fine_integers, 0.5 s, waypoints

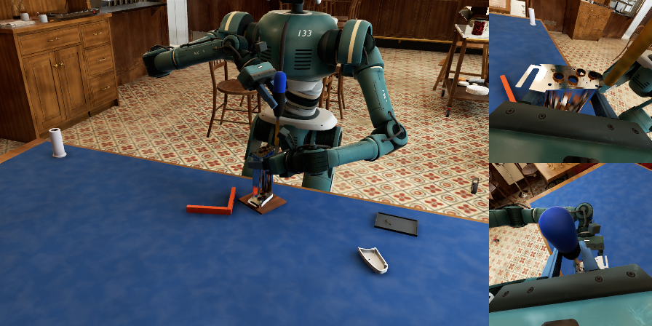R 380 75 316, 21 74 -64, 96 -26 1, 34. L 406 45 137, -38 -86 -34, -92 40 0, 75. Base. Camera 1423 457 670, -81 -37 -44, -42 91 1
38034,7514,31571,-19500,-14984,-9284,3379,40584,4546,13694,10950,-16702,7645,7475,0,0,0

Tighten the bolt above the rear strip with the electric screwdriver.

38142,7866,31660,-19503,-14990,-9303,21,40589,4549,13690,10956,-16700,7648,7242,8,-13,0
